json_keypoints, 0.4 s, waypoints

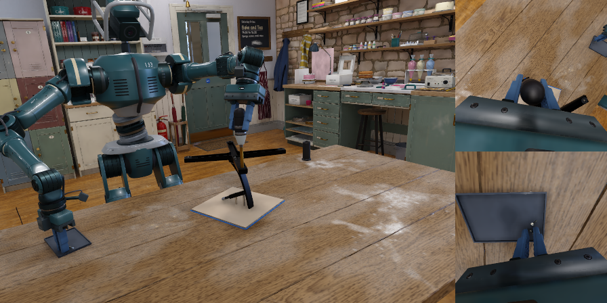R 469 -373 16, 0 0 -100, 90 44 0, 10. L 680 134 334, 20 -39 -90, -89 -46 0, 34. Base. Camera 1445 -339 515, -84 47 -27, 50 86 -6
{"right": {"points": [468.4, -373.2, 136.4, 455.3, -379.8, 16.4, 482.3, -366.7, 16.5]}, "left": {"points": [656.5, 181.0, 441.7, 656.2, 121.4, 334.1, 704.5, 146.2, 333.9]}, "base": [0.0, 0.0, 0.000]}

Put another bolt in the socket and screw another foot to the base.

{"right": {"points": [469.4, -373.4, 135.7, 460.4, -378.9, 15.7, 479.6, -369.3, 15.7]}, "left": {"points": [658.5, 181.0, 436.4, 672.5, 129.4, 328.5, 690.4, 138.2, 328.5]}, "base": [-0.1, -0.2, 0.000]}
